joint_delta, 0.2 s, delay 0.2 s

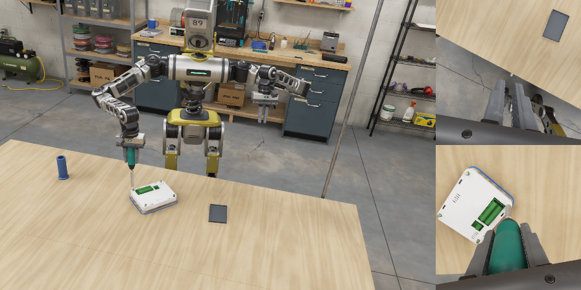R joints 59 47 -58 90 70 -98 42, 483 -278 201, 0 1 -100, -10 -99 -1, 33. L joints 74 67 -50 125 89 -108 54, 380 280 369, 21 0 -98, 0 -100 0, 11. Torso joints 482. Base. Camera 1791 -87 1036, -86 11 -49, 8 99 9

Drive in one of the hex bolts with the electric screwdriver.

R481504496511491516507467 L500501500500500500500500 B500500500
